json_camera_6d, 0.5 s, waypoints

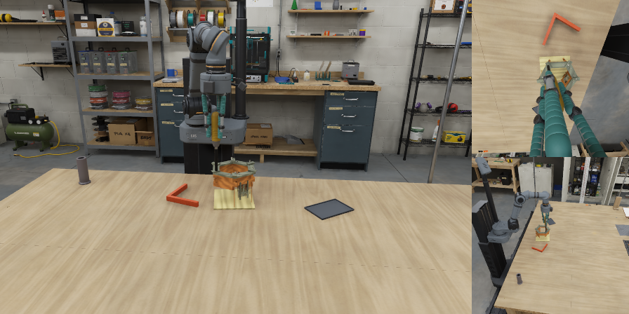R -69 -82 1203, -2 95 32, -69 -25 68, 31. Base. Camera 595, 0 -94 -33
{"arm": {"position": [-0.069, -0.082, 1.203], "rotation": [-0.728, 0.205, -0.655, -0.685, -0.250, 0.684], "gripper": 0.031}, "base": [0.000, 0.000, 0.000]}

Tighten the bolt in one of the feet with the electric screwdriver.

{"arm": {"position": [-0.070, -0.073, 1.205], "rotation": [-0.728, 0.205, -0.655, -0.685, -0.257, 0.681], "gripper": 0.020}, "base": [0.000, 0.000, 0.000]}
